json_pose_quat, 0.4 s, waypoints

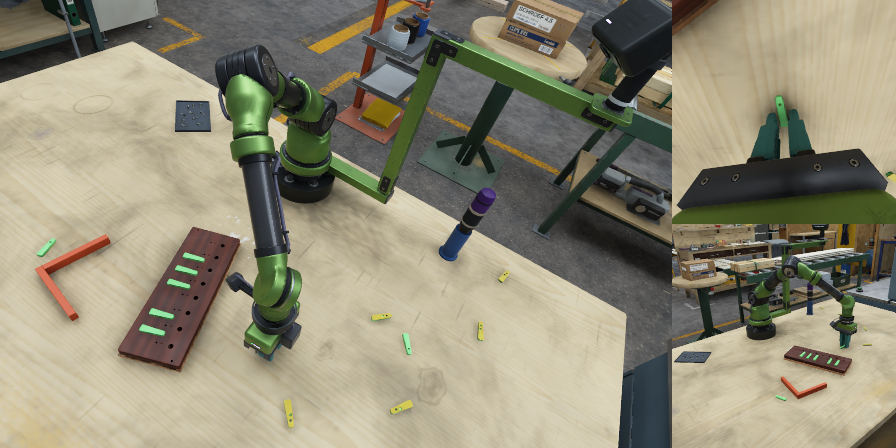R 415 225 772, 0 0 -100, -100 -9 0, 17. Camera 654 378 1460, -62 -24 -74, -53 83 18
{"arm": {"position": [0.415, 0.225, 0.772], "rotation": [0.002, 0.738, -0.674, -0.001], "gripper": 0.017}}

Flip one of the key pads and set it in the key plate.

{"arm": {"position": [0.415, 0.229, 0.771], "rotation": [0.002, 0.738, -0.675, 0.000], "gripper": 0.027}}
